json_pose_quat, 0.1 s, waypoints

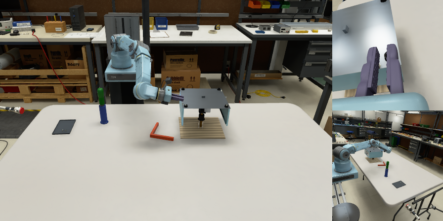R 751 376 243, 7 98 -20, 100 -7 0, 12. Base. Camera 1883 246 811, -87 4 -49, 4 100 1
{"arm": {"position": [0.751, 0.376, 0.243], "rotation": [0.429, -0.567, -0.530, -0.463], "gripper": 0.012}, "base": [0.000, 0.000, 0.000]}

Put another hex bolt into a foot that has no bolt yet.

{"arm": {"position": [0.740, 0.336, 0.250], "rotation": [0.431, -0.559, -0.567, -0.425], "gripper": 0.016}}
